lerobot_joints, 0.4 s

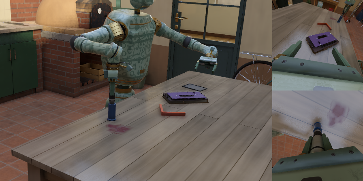R joints 135 100 -124 93 -131 110 103, 351 -612 153, 0 0 -100, 58 -82 0, 31. L joints 63 50 -62 89 -68 59 -88, 551 139 160, 14 -90 -41, -99 -16 0, 105. Torso joints 275. Base. Camera 1324 -1947 692, -50 81 -30, 84 54 5
{"right_j1.pos": 134.5, "right_j2.pos": 100.0, "right_j3.pos": -124.0, "right_j4.pos": 92.5, "right_j5.pos": -131.2, "right_j6.pos": 110.0, "right_j7.pos": 103.4, "right_grip.pos": 28, "left_j1.pos": 62.8, "left_j2.pos": 49.9, "left_j3.pos": -62.2, "left_j4.pos": 88.9, "left_j5.pos": -68.4, "left_j6.pos": 59.1, "left_j7.pos": -87.8, "left_grip.pos": 95, "t1.pos": 274.9, "forward.pos": 0.0, "left.pos": 0.0, "turn_left.pos": 0.0}

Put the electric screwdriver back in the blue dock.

{"right_j1.pos": 134.4, "right_j2.pos": 100.0, "right_j3.pos": -124.3, "right_j4.pos": 92.6, "right_j5.pos": -131.0, "right_j6.pos": 109.4, "right_j7.pos": 103.9, "right_grip.pos": 19, "left_j1.pos": 62.8, "left_j2.pos": 49.9, "left_j3.pos": -62.1, "left_j4.pos": 88.9, "left_j5.pos": -68.3, "left_j6.pos": 59.1, "left_j7.pos": -87.9, "left_grip.pos": 95, "t1.pos": 274.9, "forward.pos": 0.0, "left.pos": 0.0, "turn_left.pos": 0.0}
